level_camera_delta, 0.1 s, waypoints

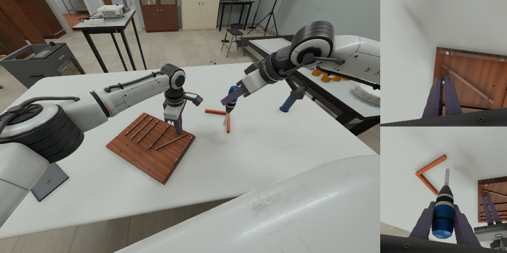R 148 306 392, -34 84 42, -78 0 -63, 37. L -51 453 357, 1 100 0, -24 0 -97, 6. Base. Head -20 50. Camera 492, 0 77 64, 100 0 0

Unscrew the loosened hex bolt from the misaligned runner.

R500499499500499500490 L500498499500431500494 B500500500 E501501
